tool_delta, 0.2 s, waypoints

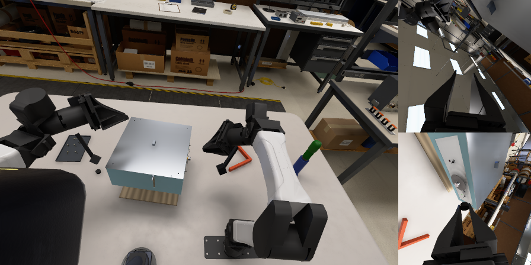R 92 519 438, -63 65 44, -68 -72 9, 18. L -179 413 447, 83 -7 56, -46 47 75, 34. Camera 1497, 9 71 70, 99 -12 0

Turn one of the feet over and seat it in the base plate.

R505544510486507509498 L496473506513493498499
